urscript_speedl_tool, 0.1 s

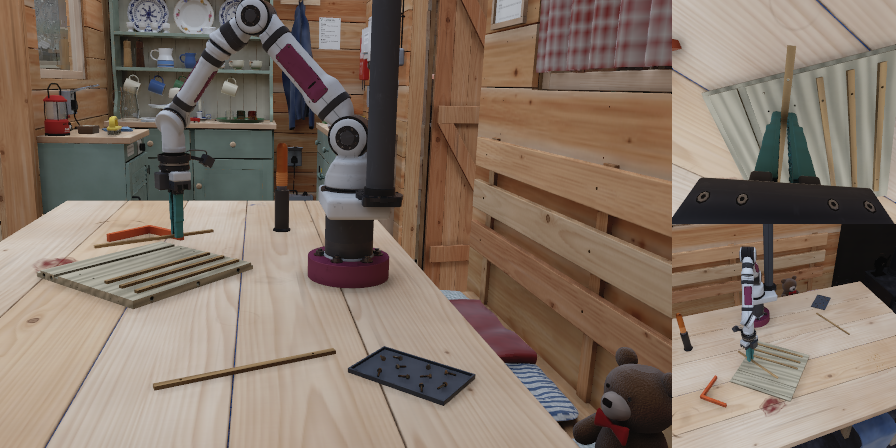R -345 323 1325, 0 100 1, 60 1 -80, 8. Camera 1149, 1 22 98, 100 -2 0

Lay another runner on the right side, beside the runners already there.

speedl(in_tool([-0.112, 0.066, 0.038, 0.01, 0.00, -0.83]), a=5)
rq_move(254)
